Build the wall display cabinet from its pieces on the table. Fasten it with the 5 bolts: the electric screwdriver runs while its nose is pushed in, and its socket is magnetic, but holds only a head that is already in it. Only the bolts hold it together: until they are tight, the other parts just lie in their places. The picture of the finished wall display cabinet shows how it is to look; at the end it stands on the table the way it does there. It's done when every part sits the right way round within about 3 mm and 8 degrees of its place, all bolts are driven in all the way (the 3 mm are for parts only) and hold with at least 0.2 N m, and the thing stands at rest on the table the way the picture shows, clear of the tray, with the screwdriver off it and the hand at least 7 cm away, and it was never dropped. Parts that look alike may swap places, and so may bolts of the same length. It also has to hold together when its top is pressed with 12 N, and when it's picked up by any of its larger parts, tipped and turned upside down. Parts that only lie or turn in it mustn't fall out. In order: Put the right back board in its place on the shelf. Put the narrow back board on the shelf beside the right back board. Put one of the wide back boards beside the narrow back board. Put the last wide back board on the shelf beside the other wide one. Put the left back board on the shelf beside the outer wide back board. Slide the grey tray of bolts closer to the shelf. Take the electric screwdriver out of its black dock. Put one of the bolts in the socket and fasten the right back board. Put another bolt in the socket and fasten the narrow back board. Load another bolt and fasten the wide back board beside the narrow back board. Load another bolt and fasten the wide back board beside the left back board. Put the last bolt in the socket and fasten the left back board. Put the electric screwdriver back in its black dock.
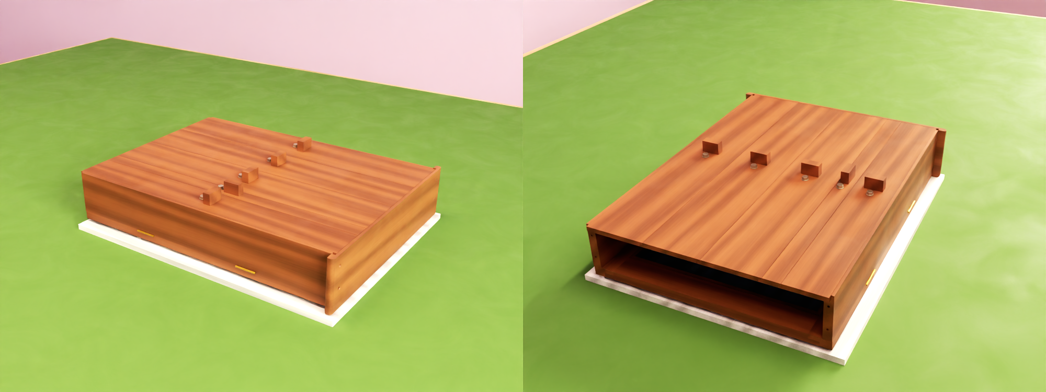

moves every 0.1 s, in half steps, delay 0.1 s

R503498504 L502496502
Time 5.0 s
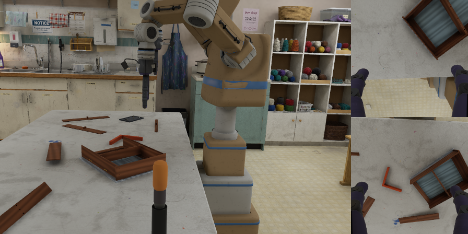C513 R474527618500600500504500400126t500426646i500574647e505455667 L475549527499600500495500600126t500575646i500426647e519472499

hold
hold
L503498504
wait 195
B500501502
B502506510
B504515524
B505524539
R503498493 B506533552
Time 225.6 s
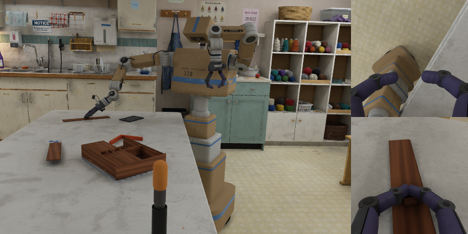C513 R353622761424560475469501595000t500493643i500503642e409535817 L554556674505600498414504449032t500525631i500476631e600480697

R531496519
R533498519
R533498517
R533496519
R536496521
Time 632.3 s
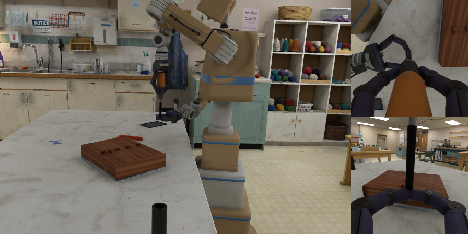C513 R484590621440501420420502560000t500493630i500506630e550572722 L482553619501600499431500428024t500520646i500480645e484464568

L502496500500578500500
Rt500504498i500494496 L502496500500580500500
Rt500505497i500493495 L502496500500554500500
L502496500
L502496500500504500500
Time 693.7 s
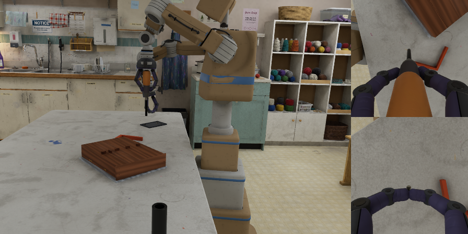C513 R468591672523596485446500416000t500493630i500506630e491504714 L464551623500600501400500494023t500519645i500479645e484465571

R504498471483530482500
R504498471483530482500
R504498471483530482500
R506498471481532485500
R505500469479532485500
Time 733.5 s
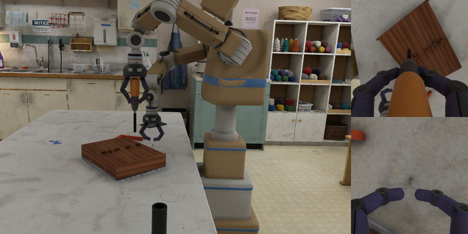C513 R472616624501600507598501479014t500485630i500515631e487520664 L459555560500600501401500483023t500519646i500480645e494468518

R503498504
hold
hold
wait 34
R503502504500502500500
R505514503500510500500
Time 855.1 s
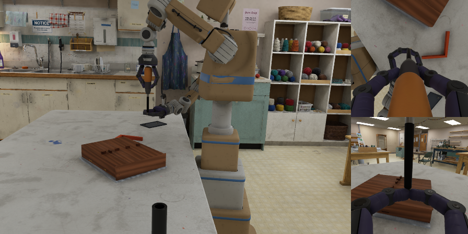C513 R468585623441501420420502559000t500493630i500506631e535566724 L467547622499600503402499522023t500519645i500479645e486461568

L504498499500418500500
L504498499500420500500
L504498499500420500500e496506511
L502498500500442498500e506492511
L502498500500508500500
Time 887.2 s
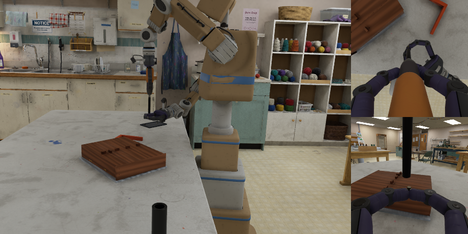C513 R468591624441501420420502559000t500492630i500506630e536567723 L470548624502600502483499599023t500519646i500480645e491455575

R504492499
R506488499
R508486499
R508486501
R508486501
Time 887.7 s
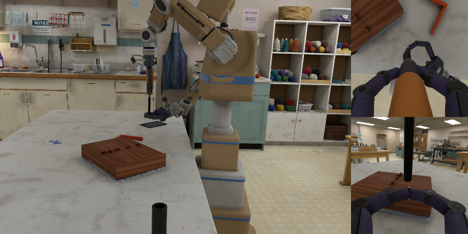C513 R469589624441501420420502559000t500492630i500505630e537567724 L470548624502600502483499599023t500519646i500480645e491455575

R504488501
R502490500
R502492500
hold
R502494500
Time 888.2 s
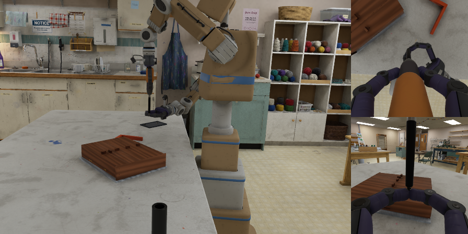C513 R470587625441501420420502559000t500492630i500505630e537566725 L470548624502600502483499599023t500519646i500480645e491455575

R502494498
hold
R502496498
R502496500
hold
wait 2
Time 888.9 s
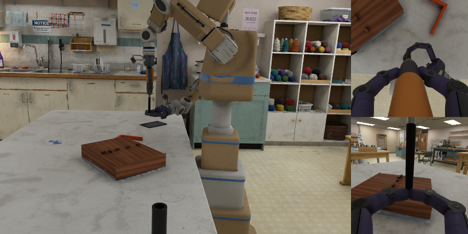C513 R470586625441501420420502559000t500492630i500506630e537566725 L470548624502600502483499599023t500519646i500480645e492455575

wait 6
L504498499500498500500
L504498499500474500500e498502502
L504498497500442500500
Ri500492495 L502496498500424500500
L502498498500418500500
L502498498500416500500
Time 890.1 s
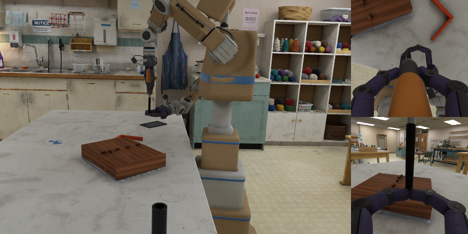C513 R470586625441501420420502559000t500492630i500505630e537566725 L469548624501600502451499587023t500519645i500479645e490456574

L502498498500418500500
L502498498500420500500
L502498498500420500500e494510499
L502498498500418500500
L502496500500418500500
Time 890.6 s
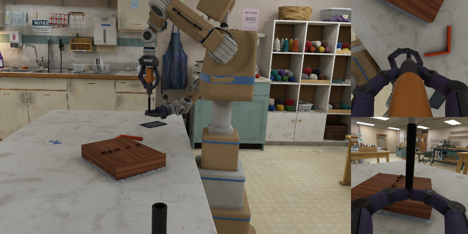C513 R470586625441501420420502559000t500492630i500506631e537566725 L468548624500600502407499537023t500519645i500479645e488460571

L502496500500420500500
L502498498500418500500
L504498499500418500500
L504498499500422500500
L504498499500474500500e499502506
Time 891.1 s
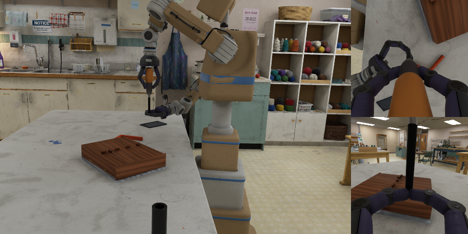C513 R470586625441501420420502559000t500492630i500506631e537566726 L467548623499600501410499457023t500519645i500480645e485463571

L502498500500538500500
L502498500500576500500
L502498498500584500500
L502498498500558500500
L504500499
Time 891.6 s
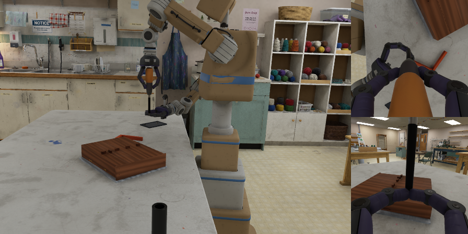C513 R470586625441501420420502559000t500492630i500505630e537566725 L467548624499600502401499484023t500519645i500479645e486462571

hold
L502498500500500500500
hold
hold
hold
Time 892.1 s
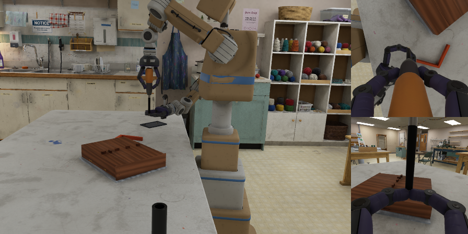C513 R470586625441501420420502559000t500492630i500505631e537566725 L467549624500600502400500494023t500519645i500479645e486462572

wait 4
Ri500493496
Rt500504498i500494497
Rt500503498i500495497
Ri500496497
hold
Ri500496498
R502498498t500502498
R500502498i500497498
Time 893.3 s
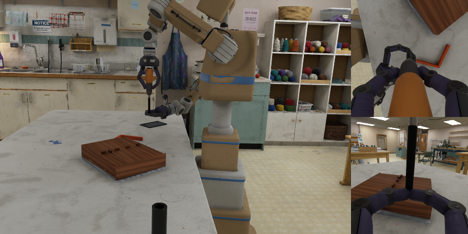C513 R470586625441501420420502559000t500492630i500506631e537566725 L467549624500600502400500494023t500519645i500479645e486462572

R500506500t500502499
R502512502 L504496499
R502516502
R502516500
R502516498
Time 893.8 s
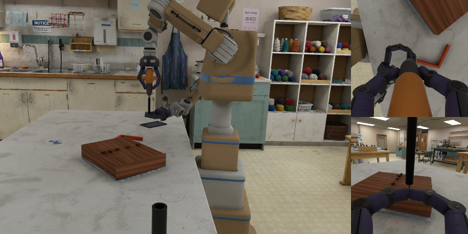C513 R469589625441501420420502559000t500493629i500505630e537567725 L468549624499600502400500494023t500519645i500479645e486462572

R504512497
hold
hold
hold
hold
hold
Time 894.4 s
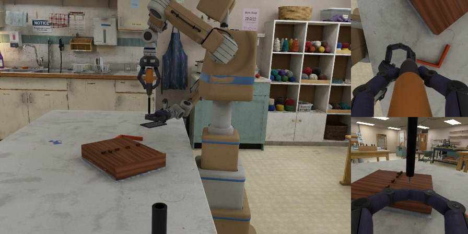C513 R470591625441501420420502559000t500493629i500505630e538567723 L468549624500600502400500494023t500519645i500479645e486462572

hold
hold
hold
hold
hold
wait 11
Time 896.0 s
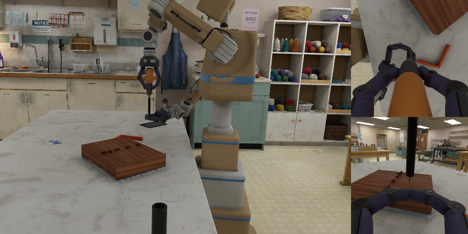C513 R470591625441501420420502559000t500493629i500505630e538567723 L468549624500600502400500494023t500519645i500479645e486462572

hold
hold
hold
hold
hold
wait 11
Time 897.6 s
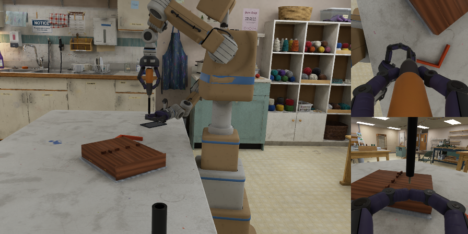C513 R470591625441501420420502559000t500493629i500505630e538567723 L468549624500600502400500494023t500519645i500479645e486462572

hold
hold
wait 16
R509498507 L502494500
R517500518e503496518 L502492500
R525500531500498502500 L502490500
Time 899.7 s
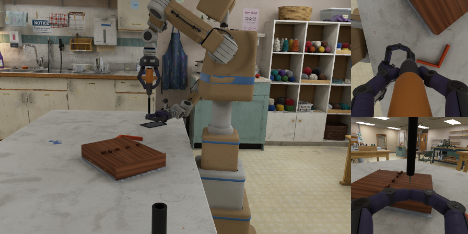C513 R471591626441501420420502559000t500493629i500505630e538567724 L468549624500600502400500494023t500519645i500479645e486462572

R529500544503494506500 L502490500
R526500553507488509500 L502490498
R517500560512480514500 L501490496
R509498561517470522500 L496492486
R506496564520464525500 L493496479
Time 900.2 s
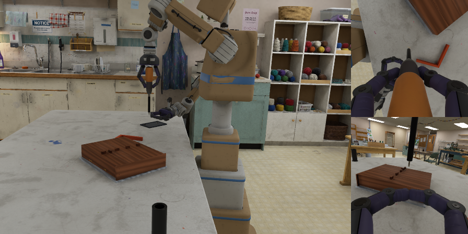C513 R476592637447502415415494553000t500493629i500505630e539562737 L467547624499600502400500494023t500519645i500479645e487461571

R500496569522460527500t500500499i500499500 L487502466
R497496569525460529500t500498500i500503500 L481508456e497502470
R495496570525458529500t500496501i500505501 L475514445
R493498570525458529500t500495501i500506501 L470516438
R493498570525458529500i500505501 L471518432500500502500
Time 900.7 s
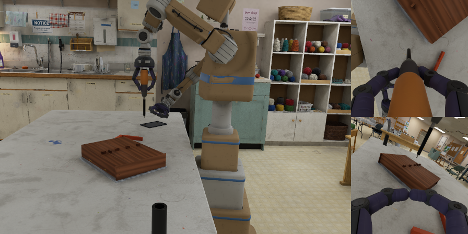C513 R475592655477511403408465518000t500491630i500507630e529547750 L463549615499600502400500494023t500519645i500479645e486462564

R495496572527458528500i500503500e438426506 L469520428
R494494568526458526500 L469518428
R492494568527458528500t500497500i500504500 L465516429
R494494566525458529500 L467514432
R495492572527458528500t500497500i500503500 L469512430
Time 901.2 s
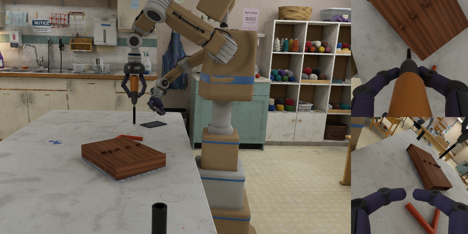C513 R473591676509533406423442472010t500486630i500513631e516529752 L452556595499600502400499494023t500519645i500480645e484465551

R497494571527458528500 L469510430
R497496569527458528500 L469512430500500502500e498524462
R496496567527458528500 L469512432
R494494564527458528500 L472514434e495532468
R496492563527458528500 L475516441
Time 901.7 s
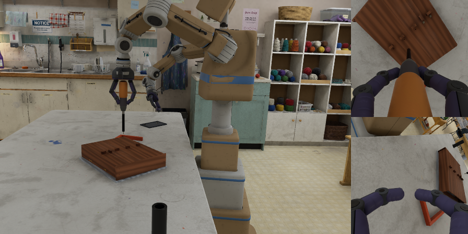C513 R471591693527555421452437439014t500484630i500515631e505512747 L444560579498600503400499494023t500519645i500480645e485470540

R496492565527458528500 L478520447
R498496567527458528500e476460465 L484522460
R498498567527458528500 L492524473
R499498569527458528500 L498522484e493528493
R500496569527458528500 L503516493
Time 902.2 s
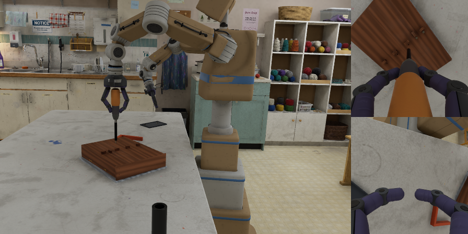C513 R470590711534580451498448415014t500484630i500515631e500499740 L438567566498600502400498494023t500519645i500480645e484476535

R500496569527456528500
R500496567527458528500
R500498569527458530500e512480512 L502494502
R500498569527460528500e518486524
R502498566527460528500e523488529
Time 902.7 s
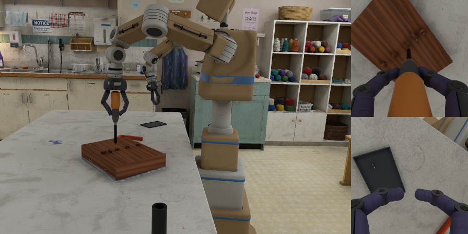C513 R470589729524595481541473413014t500484630i500515631e502490742 L438569566498600502400498494023t500519645i500480645e483479534

R502496564527460528500e528492534 L502496498502500500500
R500496555522466523500
R500498540517476516500e517506522
R499498522510486511500
hold
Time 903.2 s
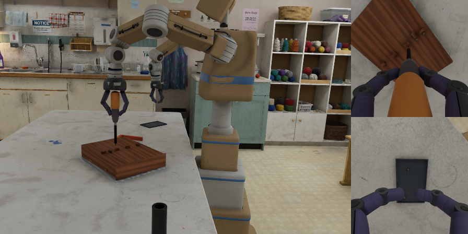C513 R470589742506600504568499427014t500484630i500515631e509488751 L438569566498600503400498494023t500519645i500480645e483480534

R502496500
hold
hold
hold
hold
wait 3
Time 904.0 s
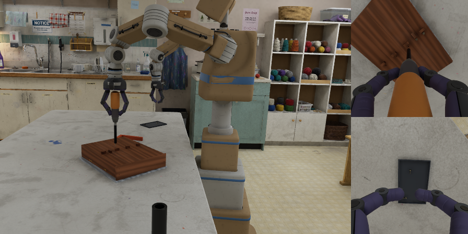C513 R470589743505600505569500427014t500484630i500515631e510488752 L438569566498600503400498494023t500519645i500480645e483480534

hold
hold
hold
hold
hold
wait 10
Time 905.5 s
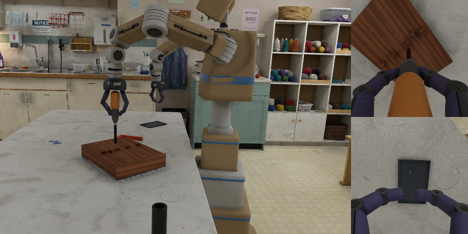C513 R470589743505600505569500427014t500484630i500515631e510488752 L438569566498600503400498494023t500519645i500480645e483480534

hold
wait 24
L504498499
L506504497
L505508495
L505506495
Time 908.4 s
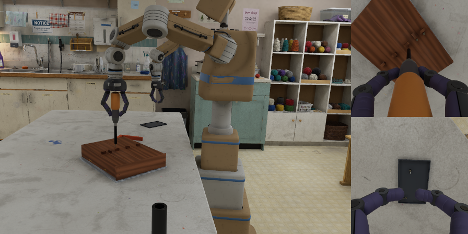C513 R470589743505600505569500427014t500484630i500515631e510488752 L438570565498600503400498494023t500519645i500480645e483480534

L504504497
L502504500
L502502500
L502500500
L504500499
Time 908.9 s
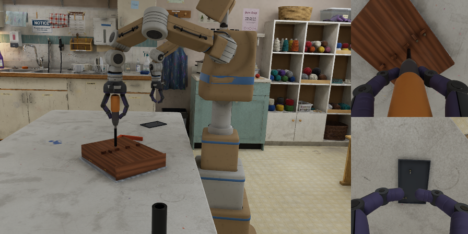C513 R470589743505600505569500427014t500484630i500515631e510488752 L438572565498600503400498494023t500519645i500480645e483482533

hold
hold
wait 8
L504498499
L504498497
L504500497
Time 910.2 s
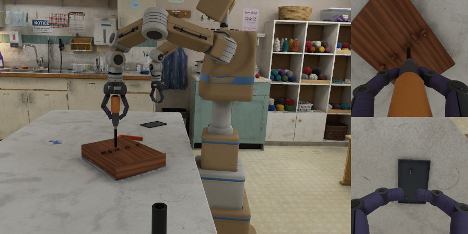C513 R470589743505600505569500427014t500484630i500515631e510488752 L438573565498600503400498494023t500519645i500480645e483482533

L502502498
L502502498
L504502499
L504502499
L504504499
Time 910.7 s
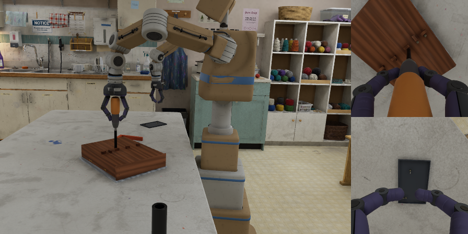C513 R470589743505600505569500427014t500484630i500515631e510488752 L438575565498600503400498494023t500519645i500480645e483483533

L504502497
L504500497
L502502500
L502496500
hold
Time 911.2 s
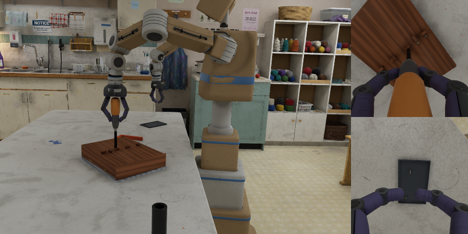C513 R470589743505600505569500427014t500484630i500515631e510488752 L438575564498600503400498494023t500519645i500479645e483484533

hold
hold
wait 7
L504498499
L504502499
hold
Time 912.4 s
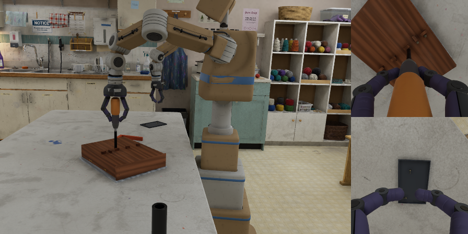C513 R470589743505600505569500427014t500484630i500515631e510488752 L438575564498600503400498494023t500519645i500479645e483483533

L504502499
L504504499
hold
hold
hold
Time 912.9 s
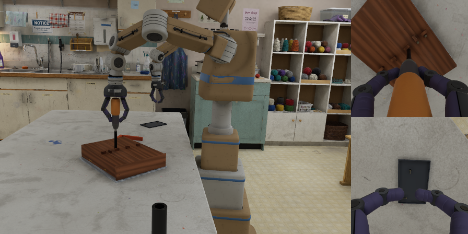C513 R470589743505600505569500427014t500484630i500515631e510488752 L438576564498600503400498494023t500519645i500479645e483484533

hold
L504504497
hold
hold
hold
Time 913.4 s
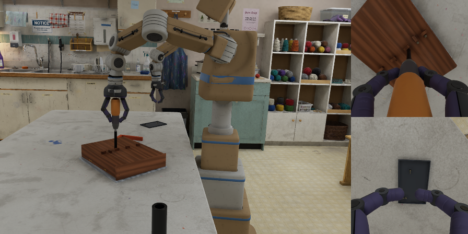C513 R470589743505600505569500427014t500484630i500515631e510489752 L438576564498600503400498494023t500519645i500479645e483484533

hold
Le493534495
hold
L504504497
hold
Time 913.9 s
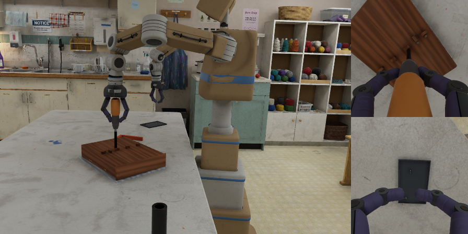C513 R470589743505600505569500427014t500484630i500515631e510488752 L438576564498600503400498494023t500519645i500479645e482488531

L504504499
L504508499
L504512499
L504512499
L504512497
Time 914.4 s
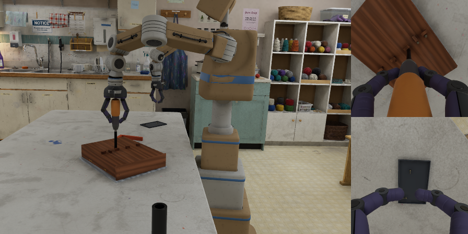C513 R470589743505600505569500427014t500484630i500515631e510488752 L438577565498600503400498494023t500519645i500479645e482488531

L504512497
L504514497
hold
L504514497t500472486i500539479
L504516497
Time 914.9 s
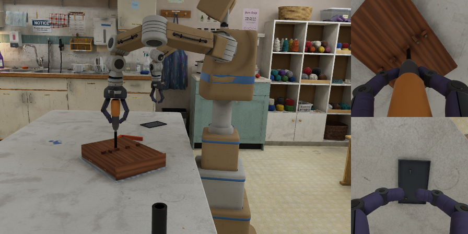C513 R470589743505600505569500427014t500484630i500515631e510488752 L438577565498600503400498494023t500519645i500479645e482489532

hold
hold
hold
hold
hold
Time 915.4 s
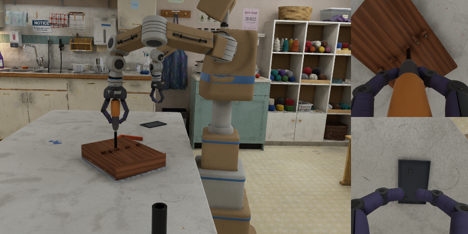C513 R470589743505600505569500427014t500484630i500515631e510488752 L438577565498600503400498494023t500518645i500479645e482489532

hold
L506516497
hold
hold
hold
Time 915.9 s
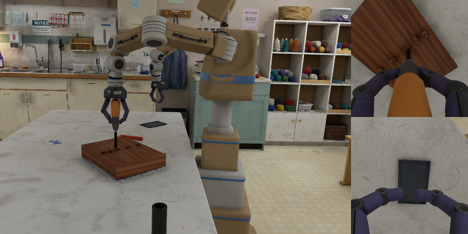C513 R470589743505600505569500427014t500484630i500515631e510488752 L438578565498600503400498494023t500519645i500479645e482489532

hold
hold
L504516497
hold
hold
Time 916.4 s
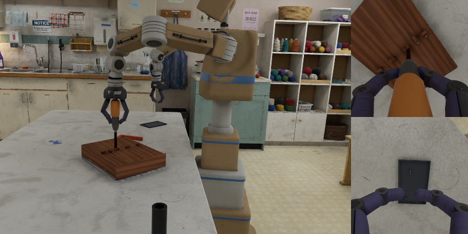C513 R470589743505600505569500427014t500484630i500515631e510488752 L438578565498600503400498493023t500519645i500479645e482489532

L506516497500502500500
hold
hold
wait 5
Le496576488
hold
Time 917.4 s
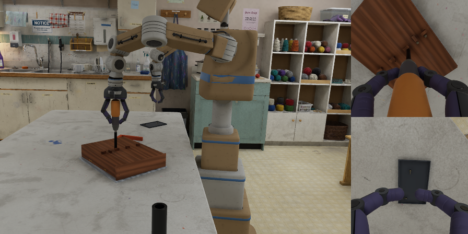C513 R470589743505600505569500427014t500484630i500515631e510488752 L438578565497600503400498494023t500519645i500479645e482489532

L507516493i500540479
hold
hold
L506514497
L505516495
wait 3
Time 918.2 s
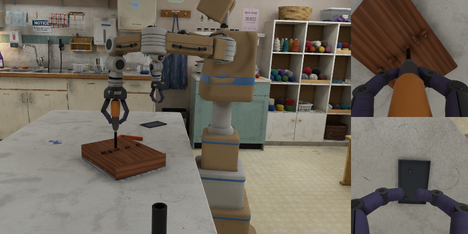C513 R470589743505600505569500427014t500484630i500515631e510489752 L438578565497600503400497494023t500519645i500479645e482497530

hold
hold
hold
hold
hold
L506516497
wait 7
R502500498
R501528496 L506508497
R499558494e486556498 L508498497e498494502
R499578494e488578498 L508484497e500480502
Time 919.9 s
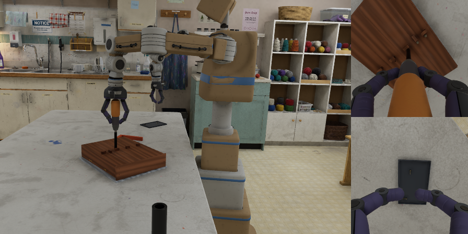C513 R470590743505600505568500427014t500484630i500515631e510490752 L438578565497600503400498494023t500519645i500479645e482497530

R502582498e491580493 L508468499e503466504
R504574497e495574491 L508446499e505456505
R504558499 L506420499e507436509
R506542499 L508418499e508432515
R504524499 L504422501e509436519
